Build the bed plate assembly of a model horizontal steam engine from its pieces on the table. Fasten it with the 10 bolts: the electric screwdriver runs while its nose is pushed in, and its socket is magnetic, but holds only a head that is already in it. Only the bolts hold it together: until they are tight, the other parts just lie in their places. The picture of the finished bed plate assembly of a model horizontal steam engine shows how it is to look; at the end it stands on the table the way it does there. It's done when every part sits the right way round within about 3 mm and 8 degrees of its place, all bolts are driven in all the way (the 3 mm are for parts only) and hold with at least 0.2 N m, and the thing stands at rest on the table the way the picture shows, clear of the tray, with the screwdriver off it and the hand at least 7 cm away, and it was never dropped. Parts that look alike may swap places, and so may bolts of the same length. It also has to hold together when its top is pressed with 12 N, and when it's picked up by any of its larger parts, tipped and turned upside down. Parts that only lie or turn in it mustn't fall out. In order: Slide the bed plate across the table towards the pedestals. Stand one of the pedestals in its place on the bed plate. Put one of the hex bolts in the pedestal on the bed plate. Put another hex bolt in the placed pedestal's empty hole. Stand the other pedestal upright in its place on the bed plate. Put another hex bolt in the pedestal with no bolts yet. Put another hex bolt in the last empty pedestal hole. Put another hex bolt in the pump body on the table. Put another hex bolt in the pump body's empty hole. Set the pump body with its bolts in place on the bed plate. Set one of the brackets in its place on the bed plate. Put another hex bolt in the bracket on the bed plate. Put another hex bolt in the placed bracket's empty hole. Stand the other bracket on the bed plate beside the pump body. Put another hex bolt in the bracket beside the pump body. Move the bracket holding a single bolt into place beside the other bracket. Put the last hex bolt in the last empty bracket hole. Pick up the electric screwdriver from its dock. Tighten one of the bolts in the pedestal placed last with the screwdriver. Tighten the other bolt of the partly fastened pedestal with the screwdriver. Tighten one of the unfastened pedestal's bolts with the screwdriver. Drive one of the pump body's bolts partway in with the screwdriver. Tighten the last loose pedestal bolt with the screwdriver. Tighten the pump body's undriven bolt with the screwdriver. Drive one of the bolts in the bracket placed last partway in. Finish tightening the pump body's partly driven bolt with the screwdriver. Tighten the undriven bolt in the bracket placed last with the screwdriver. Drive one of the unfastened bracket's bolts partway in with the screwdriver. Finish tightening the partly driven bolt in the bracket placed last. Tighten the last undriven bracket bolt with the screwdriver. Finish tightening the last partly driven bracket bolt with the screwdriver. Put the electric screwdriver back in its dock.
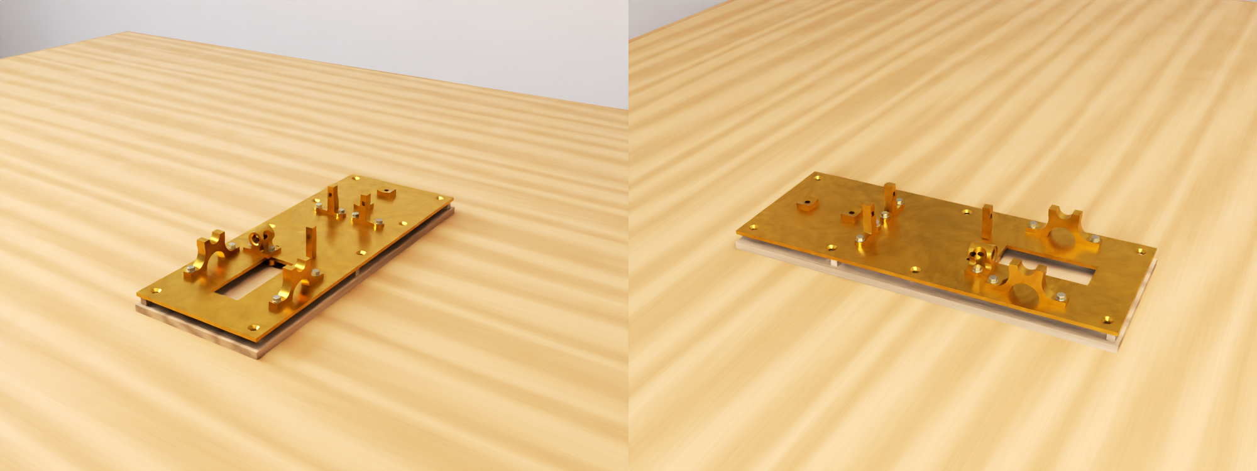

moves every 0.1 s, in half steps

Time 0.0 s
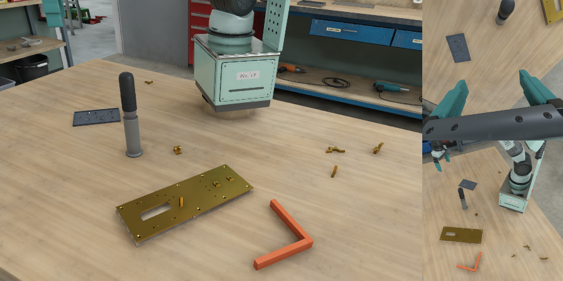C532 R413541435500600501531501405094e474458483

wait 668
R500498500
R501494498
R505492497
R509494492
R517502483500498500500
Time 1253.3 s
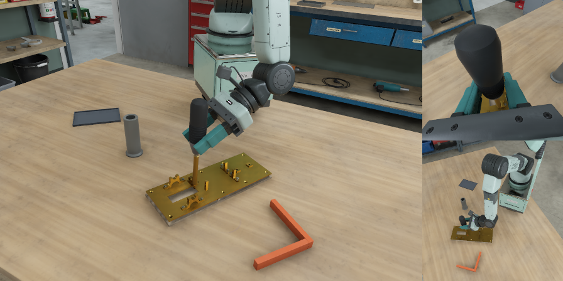C532 R491592391425553460449492586042e522484438

hold
hold
hold
hold
hold
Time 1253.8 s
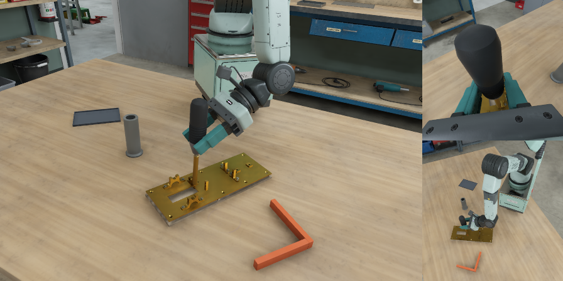C532 R491592391425553460449492586042e522484438

hold
hold
hold
hold
hold
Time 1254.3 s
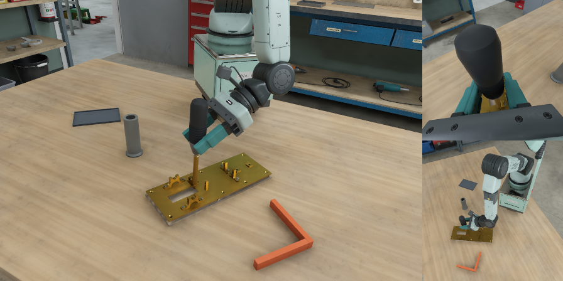C532 R491592391425553460449492586042e522484438

hold
hold
hold
hold
hold
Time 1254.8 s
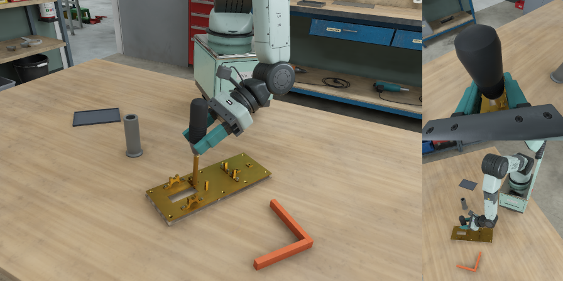C532 R491592391425553460449492586042e522484438

hold
hold
hold
hold
hold
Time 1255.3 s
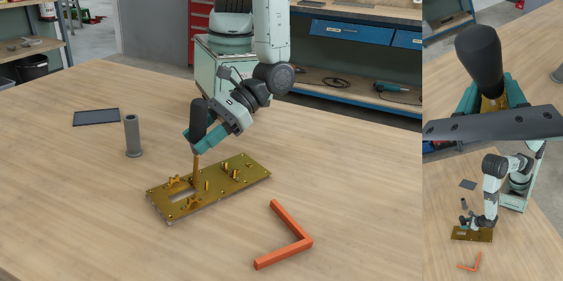C532 R491592391425553460449492586042e522484438

hold
hold
hold
hold
hold
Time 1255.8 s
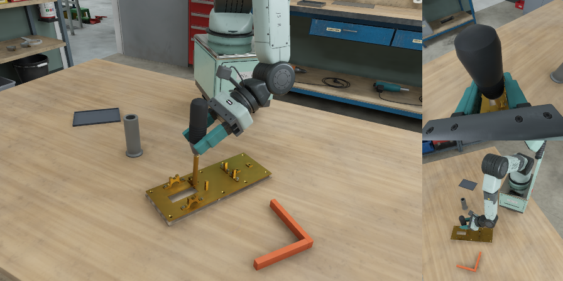C532 R491592391425553460449492586042e522484438

hold
hold
hold
hold
hold
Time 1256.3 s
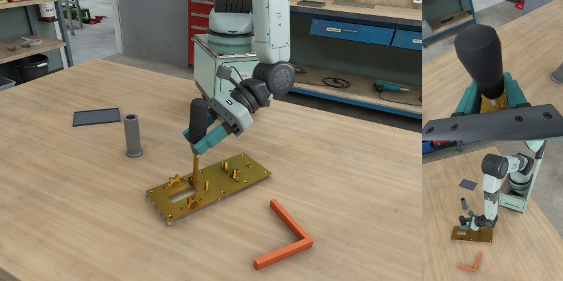C532 R491592391425553460449492586042e522484438

hold
hold
hold
hold
hold
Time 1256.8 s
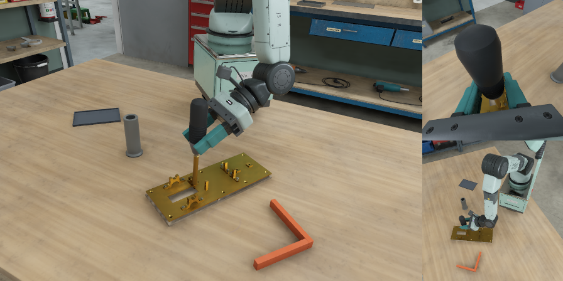C532 R491592391425553460449492586042e522484438

hold
hold
hold
hold
hold
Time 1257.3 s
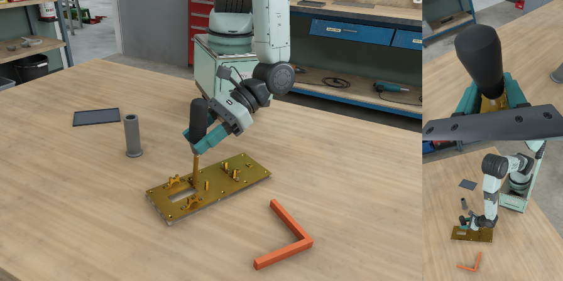C532 R491592391425553460449492586042e522484438

hold
hold
hold
R499504502
R499496502
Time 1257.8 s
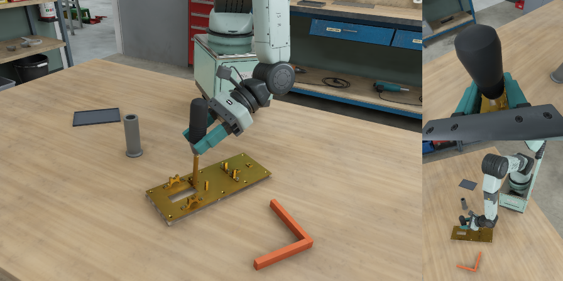C532 R491592391425553460449492586042e522484438

R500488500
R500476500
R502460501
R507452511500502500500
R516456521497504500500
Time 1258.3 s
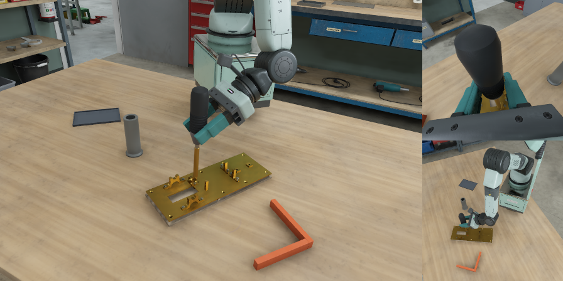C532 R491585392425553460449493586042e522478442

R531462534497506500500
R542472546497508497500
R547486553497508497500
R546498554497508497500
R540506546496508499500
